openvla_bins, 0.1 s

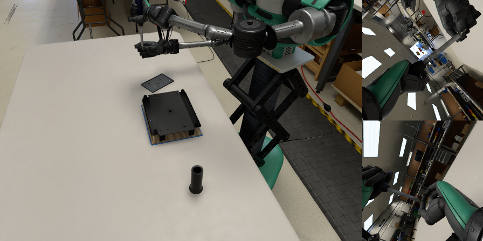R -171 -318 1184, -16 41 -90, -99 -9 14, 0, tips 18 41 106, 19 53 108, 6 45 62, -10 43 56, -22 42 51. L -229 -435 1092, -98 -7 16, -17 57 -80, 0, tips 35 -64 103, 20 -38 68, 6 -37 68, -9 -33 63, -22 -31 61. Base. Camera 819, 1 -73 -68

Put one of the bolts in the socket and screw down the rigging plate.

128 128 128 128 128 128 0 128 128 128 128 128 128 128 128 128 128 128 128 128 128 128 128 128 128 128 128 128 0 128 128 128 128 128 128 128 128 128 128 128 128 127 128 129 128 128 128
